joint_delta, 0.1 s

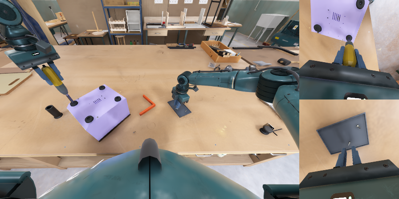R joints 88 29 -113 74 96 -66 -66, 538 -178 45, 0 1 -100, -93 -36 0, 17. L joints 108 66 -90 93 98 -106 -96, 448 385 309, -1 1 -100, -83 56 1, 29. Torso joints 374. Base. Head 0 46. Camera 109 0 543, 69 0 -72, 0 -100 0

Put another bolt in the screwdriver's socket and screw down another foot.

R500499500498501499499500 L496504499504498510499471 B500500500 E500499
